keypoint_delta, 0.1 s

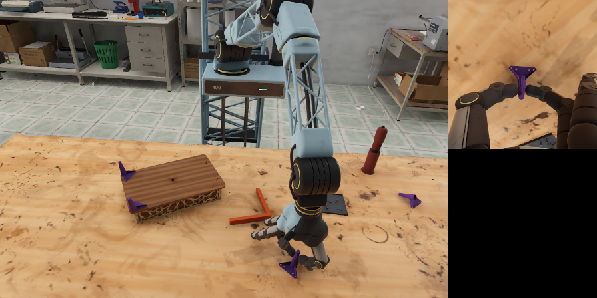R 202 675 495, 0 100 0, -69 0 72, 12, tips 0 -20 158, 30 119 162, 0 15 160, -30 124 158. Camera 702, 1 56 83, 100 -2 0

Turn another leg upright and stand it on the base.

R500500500497500504503500496t500500499i500505496m500496498r500500499
